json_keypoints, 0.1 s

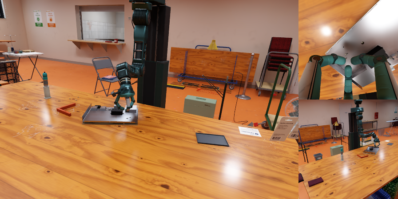R 420 124 66, 0 0 -100, -65 -76 0, 15, tips 0 -16 137, 14 8 137, -14 8 136. Base. Camera 1225 714 494, -83 -45 -34, -49 87 5
{"arm": {"points": [419.8, 124.4, 186.4, 431.7, 137.8, 66.5, 409.0, 110.9, 66.4], "thumb": [0.0, -16.0, 136.7], "index": [13.9, 8.0, 136.6], "middle": [-13.6, 7.8, 136.2]}, "base": [0.0, 0.0, 0.000]}

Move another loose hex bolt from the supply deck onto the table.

{"arm": {"points": [420.0, 125.3, 185.3, 431.9, 138.7, 65.4, 409.1, 111.7, 65.3], "thumb": [0.0, -15.9, 136.6], "index": [14.4, 8.4, 136.4], "middle": [-13.2, 8.2, 136.2]}}
